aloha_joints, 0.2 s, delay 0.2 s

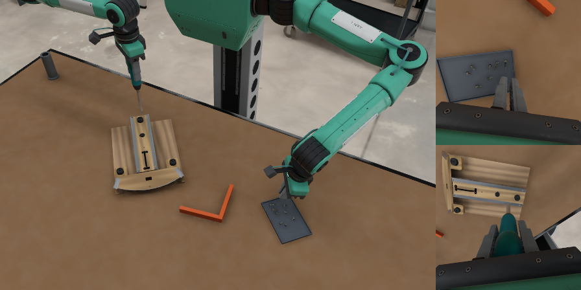R joints 98 32 -87 121 -81 93 -61, 449 -76 275, 0 0 -100, -50 -86 0, 34. L joints 72 77 -90 100 -82 70 -39, 503 457 66, -4 -26 -97, -84 -51 17, 6. Torso joints 615. Base. Camera 1224 630 1034, -60 -33 -73, -47 88 0
[1.257, 1.340, -1.578, 1.743, -1.428, 1.217, -0.672, 0.05, 1.703, 0.564, -1.513, 2.103, -1.416, 1.618, -1.069, 0.31, 0.615, 0.000, 0.000, 0.000]

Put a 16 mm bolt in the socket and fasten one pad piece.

[1.275, 1.339, -1.657, 1.839, -1.732, 1.229, -0.337, 0.07, 1.646, 0.652, -1.550, 2.183, -1.486, 1.588, -1.079, 0.01, 0.615, 0.000, 0.000, 0.000]
